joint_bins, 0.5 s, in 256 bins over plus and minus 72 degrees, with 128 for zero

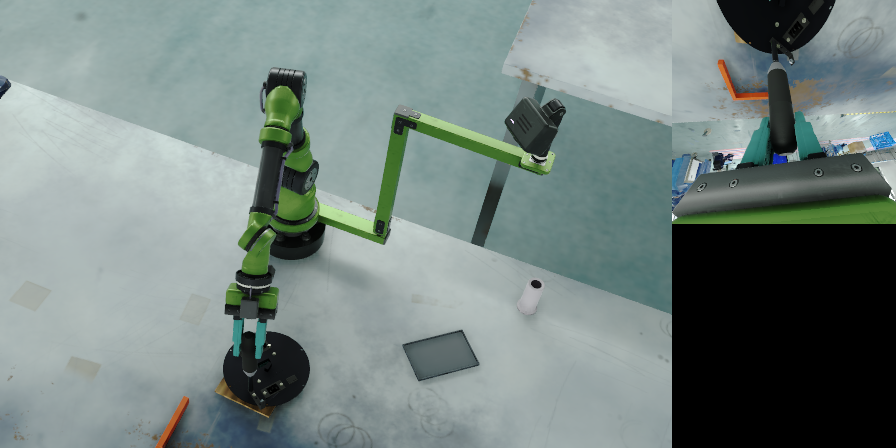R joints 7 9 20 111 -5 30 -14, 467 109 967, 53 19 -82, -29 96 3, 31. Camera 1297 494 2383, -64 -19 -75, -37 92 9

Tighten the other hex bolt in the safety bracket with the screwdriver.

125 125 127 133 125 122 134 1
